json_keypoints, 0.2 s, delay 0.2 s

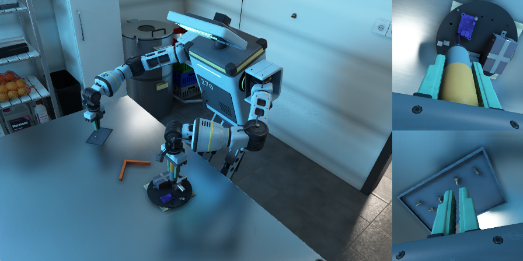R 610 -383 45, 0 0 -100, -92 -39 0, 7. L 561 268 185, 0 0 -100, 0 -100 0, 34. Base. Camera 1127 1029 1113, -53 -60 -60, -77 64 5
{"right": {"points": [610.0, -382.5, 165.5, 622.4, -377.4, 45.5, 597.8, -388.0, 45.5]}, "left": {"points": [560.6, 268.4, 304.7, 561.2, 241.6, 184.7, 561.0, 295.4, 184.7]}, "base": [0.0, 0.0, 0.000]}

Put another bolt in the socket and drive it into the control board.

{"right": {"points": [609.7, -382.7, 165.6, 622.9, -377.3, 45.7, 596.8, -388.5, 45.6]}, "left": {"points": [559.4, 267.9, 303.4, 560.1, 258.0, 183.4, 560.0, 278.0, 183.4]}, "base": [0.0, 0.2, 0.000]}
